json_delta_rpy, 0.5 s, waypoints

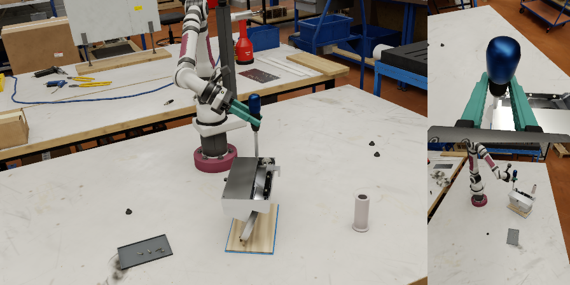R 347 22 306, 46 70 -55, 83 -56 -1, 30. Camera 1382 -471 818, -85 29 -45, 37 92 -10

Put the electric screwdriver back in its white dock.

{"arm": {"position": {"x": 0.2, "y": 0.4, "z": 9.3}, "rotation": {"roll": 0.5, "pitch": -0.6, "yaw": 0.0}, "grip": 0.00}}
